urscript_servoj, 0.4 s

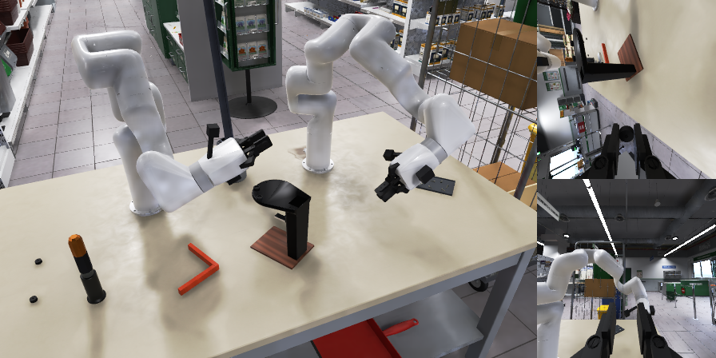R joints 35 3 -29 139 109 105 -140, 444 -43 378, 0 93 38, 100 0 0, 27. L joints 35 27 -61 112 68 97 -49, 538 289 201, 0 -82 -57, 0 57 -82, 18. Camera 1282 -328 856, -78 29 -55, 36 93 -3
servoj([0.6140, 0.0443, -0.5104, 2.4319, 1.9111, 1.8255, -2.4500]) # right
rq_move(178) # right
servoj([0.6029, 0.4669, -1.0609, 1.9611, 1.1829, 1.6936, -0.8588]) # left
rq_move(205) # left

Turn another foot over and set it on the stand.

servoj([0.6198, 0.0601, -0.5022, 2.4315, 1.9320, 1.8360, -2.4601]) # right
servoj([0.6441, 0.3367, -1.0073, 2.1208, 1.3434, 1.8019, -0.8567]) # left
rq_move(221) # left
